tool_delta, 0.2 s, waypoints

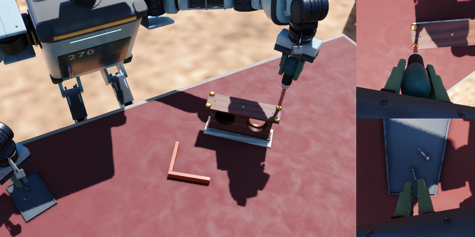R -469 931 579, 0 100 1, -55 1 -84, 9. L 328 689 799, -1 100 -3, -83 1 55, 34. Base. Camera 1727, 0 74 67, 100 0 0

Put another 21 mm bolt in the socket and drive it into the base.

R500500500500500500501 L500501502499500500466 B500500500
